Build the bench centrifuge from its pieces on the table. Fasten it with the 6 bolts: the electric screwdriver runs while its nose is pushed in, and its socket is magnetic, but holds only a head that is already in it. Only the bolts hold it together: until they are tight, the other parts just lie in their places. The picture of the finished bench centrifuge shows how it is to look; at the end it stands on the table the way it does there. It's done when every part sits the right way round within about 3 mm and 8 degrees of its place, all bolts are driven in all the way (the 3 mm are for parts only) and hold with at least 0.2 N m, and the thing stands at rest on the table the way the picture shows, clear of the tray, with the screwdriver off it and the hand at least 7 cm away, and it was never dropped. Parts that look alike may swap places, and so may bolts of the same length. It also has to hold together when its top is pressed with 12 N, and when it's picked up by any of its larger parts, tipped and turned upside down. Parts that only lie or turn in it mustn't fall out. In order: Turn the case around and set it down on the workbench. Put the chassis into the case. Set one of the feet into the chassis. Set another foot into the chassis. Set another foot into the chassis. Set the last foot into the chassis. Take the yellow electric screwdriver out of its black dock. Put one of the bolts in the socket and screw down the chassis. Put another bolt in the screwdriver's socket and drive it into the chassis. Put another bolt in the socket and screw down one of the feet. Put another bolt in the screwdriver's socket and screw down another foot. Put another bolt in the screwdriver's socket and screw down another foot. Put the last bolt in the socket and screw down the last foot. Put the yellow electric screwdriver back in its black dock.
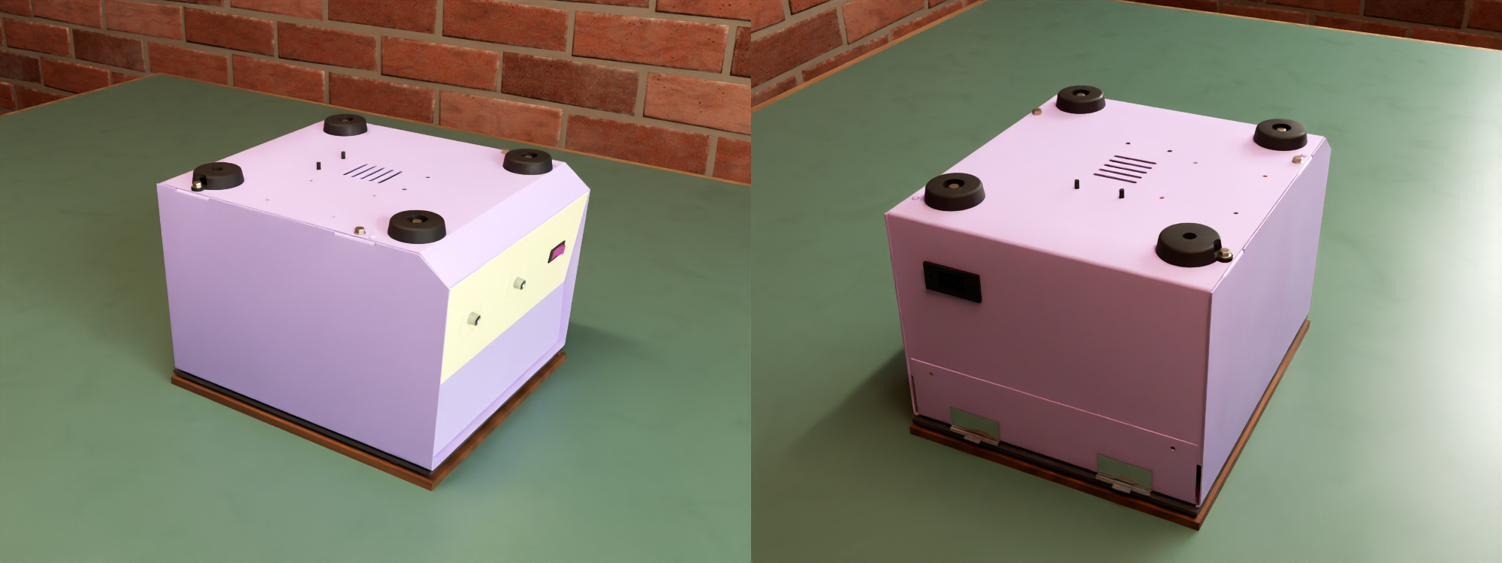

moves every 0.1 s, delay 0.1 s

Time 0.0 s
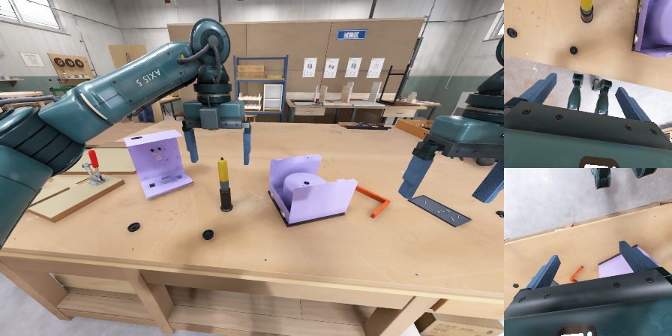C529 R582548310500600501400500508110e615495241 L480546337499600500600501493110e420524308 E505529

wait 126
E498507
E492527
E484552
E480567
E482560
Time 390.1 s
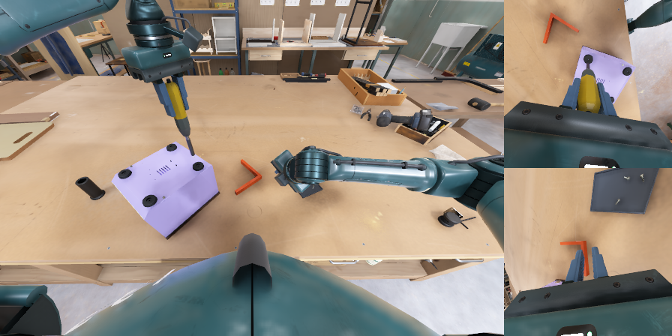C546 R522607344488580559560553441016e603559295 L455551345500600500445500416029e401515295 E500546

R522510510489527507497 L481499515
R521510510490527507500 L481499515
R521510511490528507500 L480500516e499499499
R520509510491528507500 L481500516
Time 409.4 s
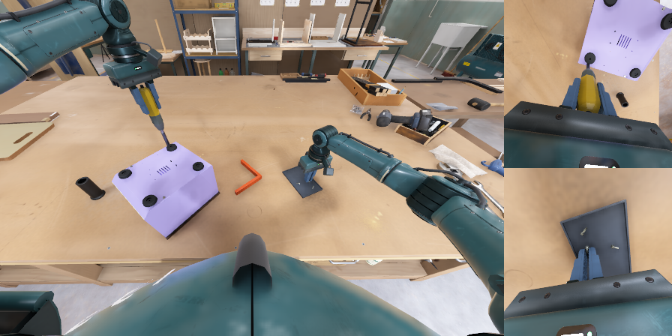C546 R557636364499600503407500463003e593572296 L425563370500600501446501416029e402523298 E500546

hold
hold
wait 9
R500499500
R499494501 L499502500
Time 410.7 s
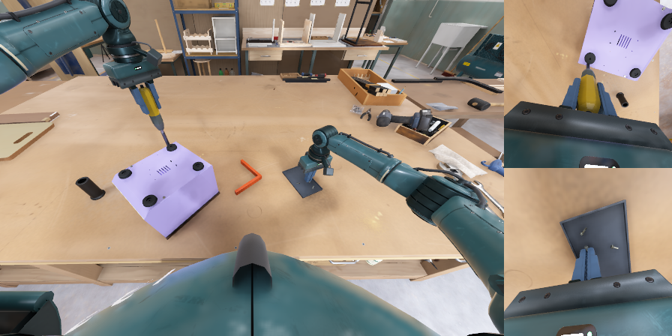C546 R557636364499600503407500463002e593572296 L425563370500600501446501416029e402523298 E500546

R499486501501499499500 L499500500
R497480500504493496500 L499498500
R496477498508486492500 L500494500
R493477497511481489500 L500487500
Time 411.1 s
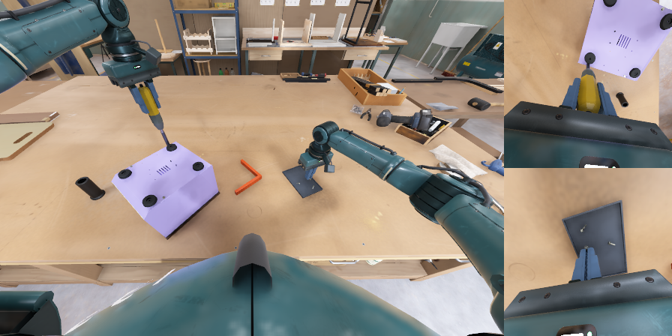C546 R556631364501600506409503460002e595571296 L424563369500600500446501416029e402522298 E500546

R492477497513478488500 L500479499
R490480496513477487500 L502479498500499501500
R488483495513476487500 L504482497500497500500
R485484494512476487500 L509487494500493500500
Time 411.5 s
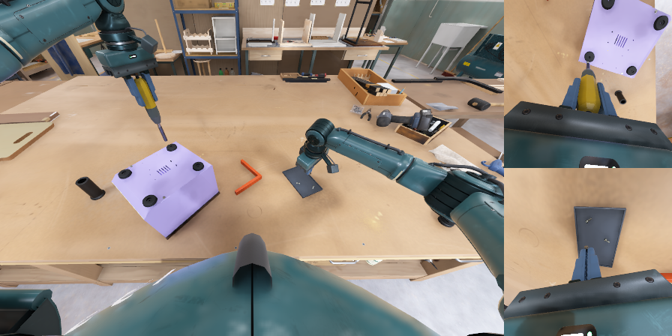C546 R552621363513596526428527437002e599567295 L425557369500600500446500416029e404520299 E500546

R482484493512476486500e503491501 L514491489500490500500
R481487492512477486500 L518495485500486500500
R480488491512476487500 L520496483500484500500
R480488490511476487500 L522498482500483500500
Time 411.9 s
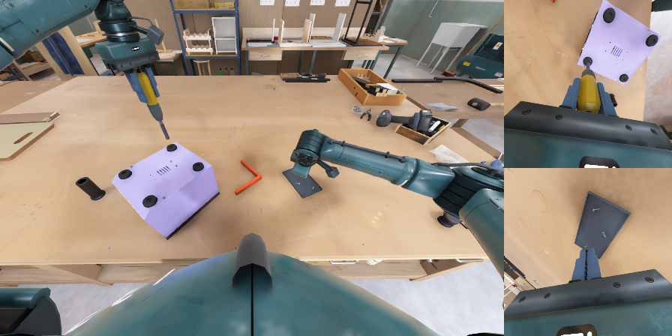C546 R544615359518585549461552424002e600565295 L430553365500600501459500409029e403518297 E500546

R480487491511477486500 L522498482500483500500e496495495
R479488491511476486500 L522498483500483500500
R478489491511476486500 L522498483499483499500
R478489490511477486500e498493504 L522497483500483499500
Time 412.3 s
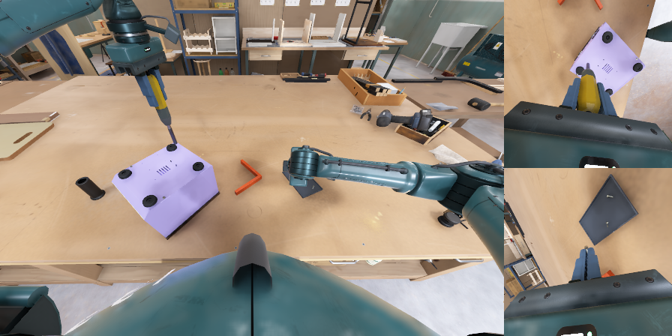C546 R535609355513572568501568427002e600563296 L439552358499600501483501401029e401516295 E500546

R477489490511477485500 L521498483500483500500
R476490489511477485500 L521498482500483500500
R476490488511477486500 L521499482499483500500
R476490488512476486500 L520498482500483500500
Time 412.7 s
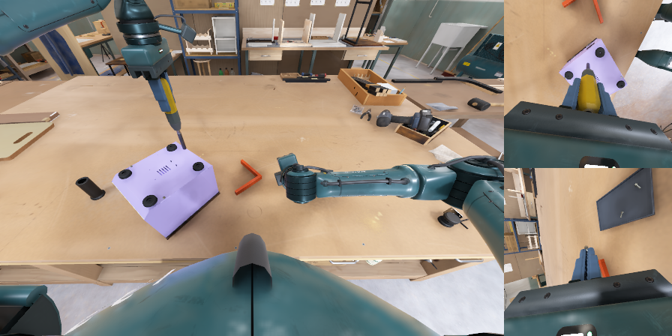C546 R525605350502558582539575446002e599560298 L448552351500600501508501400029e401515295 E500546

R476491488512476486500 L520498483500483500500e502493498
R476492488512477485500 L520497483500483500500
R475492487512477485500e495490506 L521497483499483500500
R475492486512477486500 L522497483500483499500
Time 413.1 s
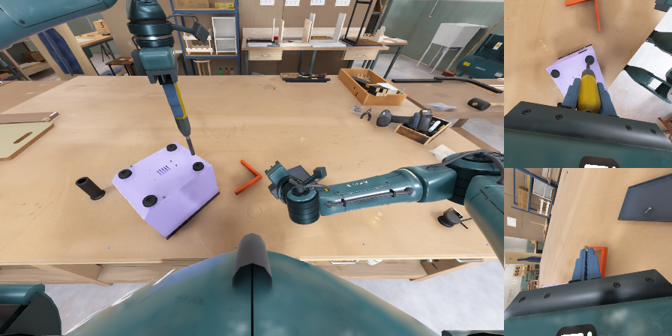C546 R515601344483544588568570478002e598558299 L456551343499600501533501406029e402513295 E500546

R476493485513477486500 L522498482500483499500
R474493485513477486500 L522498482500483500500
R473493486513477486500e493486506 L522499482500483500500
R473493486514477487500 L521499483500483500500
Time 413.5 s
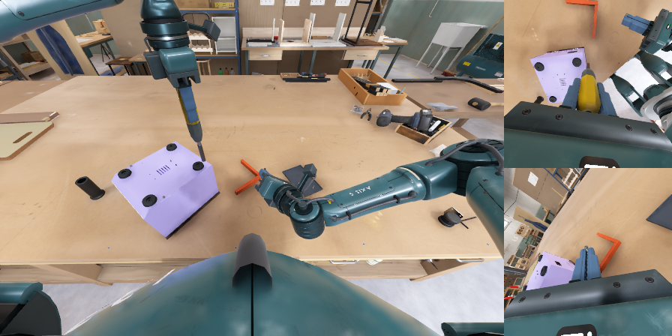C546 R505598337461533586582554517002e596553301 L466550335500600500556501417029e405510295 E500546

R474494484514478488500 L520499483500484500500
R474494482514478488500 L520498483500486500500
R474493482515477488500e491483507 L518498484500489500500e510491499
R474494483515477488500 L515498487499493500500
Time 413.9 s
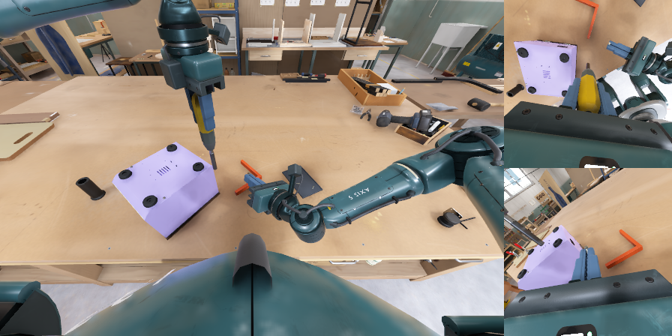C546 R494596330439525575579531553002e593548304 L475551328499600501573501432029e408507296 E500546

R474494484515478489500e497493502 L513499489
R479495486512482491500 L510498491500499499500
R485497489509486494500 L507499494
R492499494505492497500 L503500497
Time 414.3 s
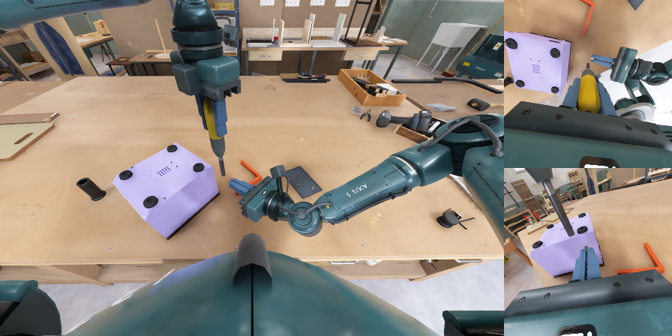C546 R484595323422522558561505579002e591545305 L480551323499600500578500437029e411505296 E500546

hold
hold
hold
R500500500
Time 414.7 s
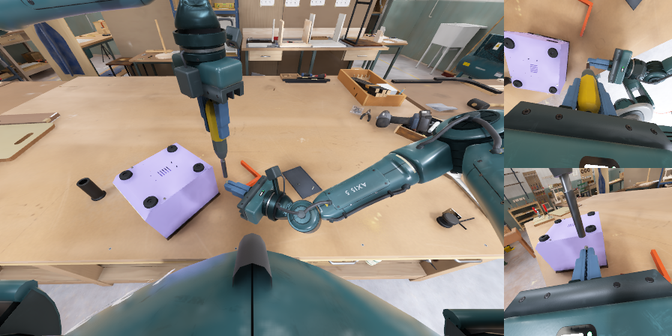C546 R482595322419522554555500584002e590544306 L481552322500600500578500437029e412505297 E500546

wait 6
L501500500
L501502500
L500503500
L500504500
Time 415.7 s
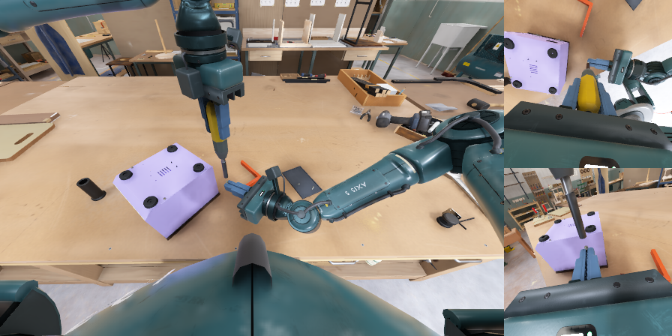C546 R482595322419522554555500583002e590544306 L481552322500600500578500437029e412505297 E500546

L500505500
L501505499
L501504499
L500504500
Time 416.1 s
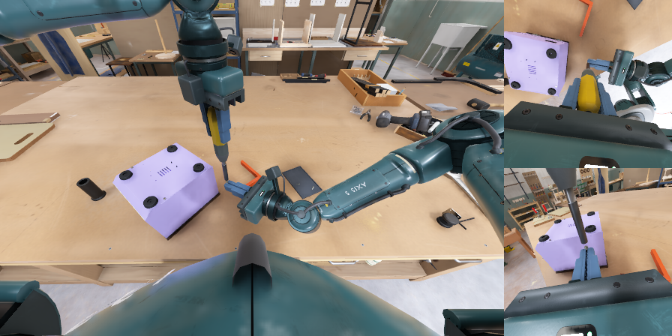C546 R482595322419522554555500583002e590544306 L481555322500600500578500437029e412506297 E500546

L500503500
L500501500
L500501500
L500501500
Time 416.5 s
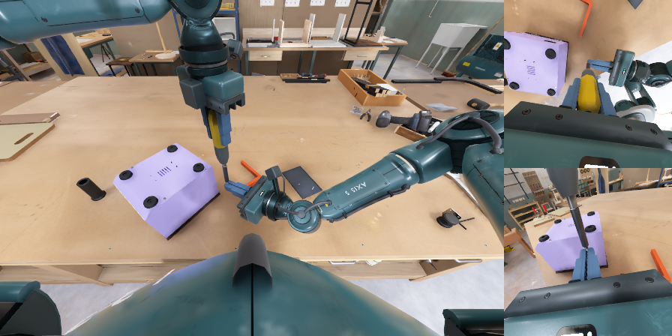C546 R482595322419522554555500583002e590544306 L481556322500600500578500437029e411507297 E500546

L500501500
L500501500
L500501500
L500501500
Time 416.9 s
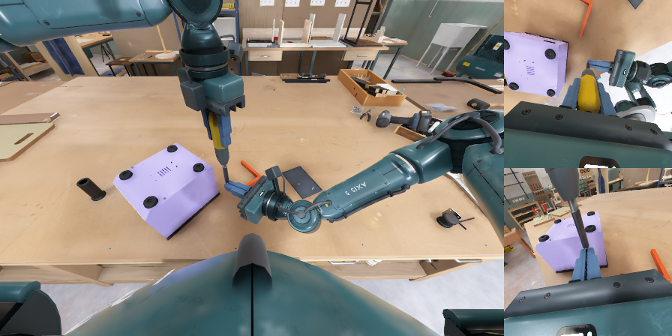C546 R482595322419522554555500583002e590544306 L481557322500600500578500437029e411507298 E500546

L500501500
L500499500
R500499500 L500499499
hold
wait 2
